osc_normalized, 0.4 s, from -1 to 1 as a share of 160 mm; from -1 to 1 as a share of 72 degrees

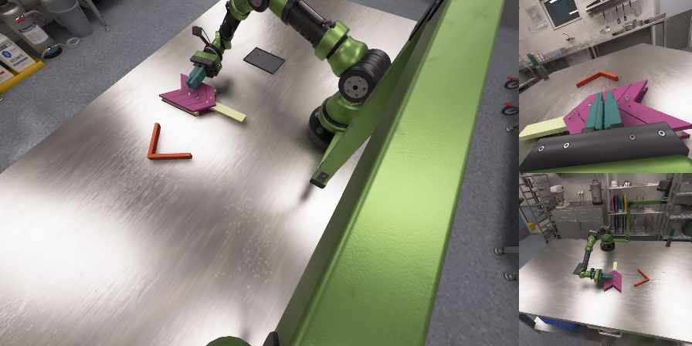R 492 111 818, -7 99 -12, 99 5 -12, 6. Camera 11 450 1282, 21 -34 -92, -85 -52 0

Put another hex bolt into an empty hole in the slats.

[-0.001, 0.001, -0.023, 0.000, 0.000, 0.000, 0.92]
